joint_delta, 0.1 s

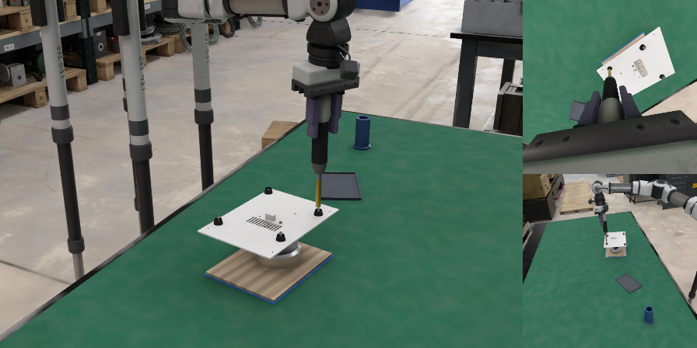R joints 70 100 -90 61 -80 98 21, 731 -408 271, -5 3 -100, -50 -87 0, 34. Torso joints 677. Base. Camera 1157 -1436 670, -43 81 -40, 88 47 -1

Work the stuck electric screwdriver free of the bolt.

R500499500501500500501466 B500500500
